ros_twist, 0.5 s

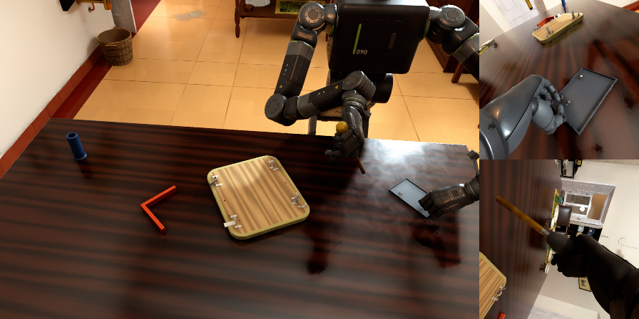R 546 -169 270, 47 -70 -54, 85 52 7, 0, tips 15 58 117, 24 48 124, 5 41 119, -10 39 73, -22 37 70. L 482 190 19, -24 -11 -96, -23 97 -5, 0, tips 17 -36 106, 18 -58 108, 7 -43 74, -10 -40 67, -21 -39 60. Base. Camera 1300 -330 943, -73 -8 -68, -11 99 -1

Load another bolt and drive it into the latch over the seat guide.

right_twist: {linear: {x: 0.000, y: 0.000, z: 0.000}, angular: {x: 0.00, y: 0.00, z: 0.00}}
right_gripper: {position: 0.000}
right_thumb: {thumb_x: 0.000, thumb_y: 0.000, thumb_z: 0.000}
right_index: {index_x: 0.000, index_y: 0.000, index_z: 0.000}
right_middle: {middle_x: 0.000, middle_y: 0.000, middle_z: 0.000}
right_ring: {ring_x: 0.000, ring_y: 0.000, ring_z: 0.000}
right_little: {little_x: 0.000, little_y: 0.000, little_z: 0.000}
left_twist: {linear: {x: -0.022, y: -0.009, z: -0.036}, angular: {x: 0.01, y: -0.02, z: 0.27}}
left_gripper: {position: 0.000}
left_thumb: {thumb_x: 0.000, thumb_y: 0.000, thumb_z: 0.000}
left_index: {index_x: 0.000, index_y: 0.000, index_z: 0.000}
left_middle: {middle_x: 0.000, middle_y: 0.000, middle_z: 0.000}
left_ring: {ring_x: 0.000, ring_y: 0.000, ring_z: 0.000}
left_little: {little_x: 0.000, little_y: 0.000, little_z: 0.000}
cmd_vel: {linear: {x: 0.000, y: 0.000}, angular: {z: 0.000}}
